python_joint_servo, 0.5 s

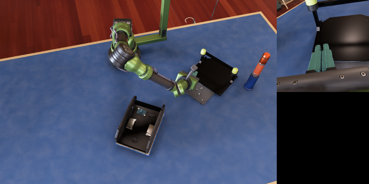R joints 17 64 51 112 6 53 40, 216 306 32, -60 66 -44, 74 67 0, 6. Camera 962 -178 1086, -55 15 -82, 26 97 0
arm.servo_j([0.292, 1.124, 0.896, 1.953, 0.098, 0.922, 0.705])
arm.gripper.move(0.006)

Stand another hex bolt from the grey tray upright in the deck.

arm.servo_j([0.289, 1.132, 0.890, 1.950, 0.096, 0.917, 0.701])
arm.gripper.move(0.004)
